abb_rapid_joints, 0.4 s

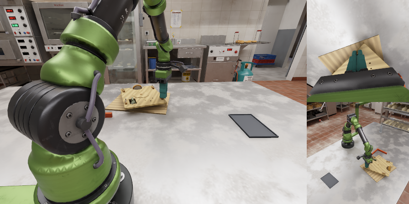R joints 31 40 12 88 -27 63 -101, 444 -186 58, 0 0 -100, -92 38 0, 5. Camera -174 -122 314, 90 -2 -43, -3 -100 -1
MoveAbsJ [31.4,39.5,12.4,87.8,-26.8,63.0,-100.6], vmax, fine, tool0;
g_MoveTo 5.0;

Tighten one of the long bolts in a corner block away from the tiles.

MoveAbsJ [25.7,38.7,4.4,88.7,-20.3,61.7,-68.7], vmax, fine, tool0;
g_MoveTo 6.4;
